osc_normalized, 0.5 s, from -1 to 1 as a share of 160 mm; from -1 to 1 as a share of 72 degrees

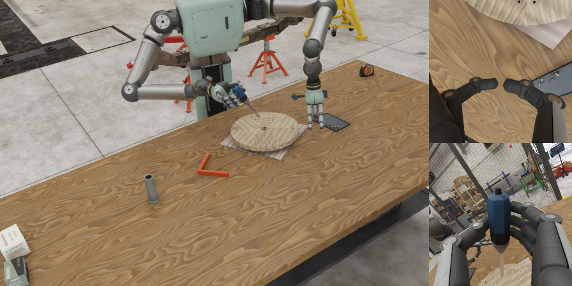R 568 -16 1039, 86 50 14, 50 -73 -46, 25, tips 0 -23 145, 23 21 147, 0 20 146, -23 19 146. L 591 310 855, 13 2 -99, -91 40 -11, 7, tips 0 13 129, 23 -102 129, 0 -11 131, -23 -103 129. Base. Camera 2073 -390 1801, -83 14 -53, 23 97 -11

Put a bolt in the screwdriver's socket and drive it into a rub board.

[-0.002, 0.012, 0.001, 0.000, 0.000, 0.000, 0.84, 0.000, 0.000, 0.000, 0.000, 0.000, 0.000, 0.000, 0.000, 0.000, 0.000, 0.000, 0.000, -0.002, 0.009, -0.003, 0.000, 0.000, 0.000, 0.90, 0.000, 0.000, 0.000, 0.000, 0.000, 0.000, 0.000, 0.000, 0.000, 0.000, 0.000, 0.000, -0.321, 0.654, 0.026]
